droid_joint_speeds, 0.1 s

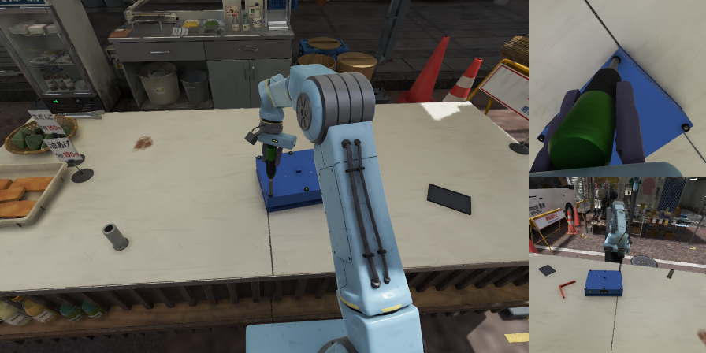R joints -10 44 2 76 -16 91 6, 597 142 255, -31 14 -94, 44 90 -1, 30. Torso joints 545. Base. Camera 21 180 774, 69 -4 -72, -6 -100 0

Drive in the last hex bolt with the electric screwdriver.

[0.00, 0.01, 0.00, 0.03, 0.02, -0.05, 0.01, 1.00, 0.000, 0.000, 0.000, 0.00]
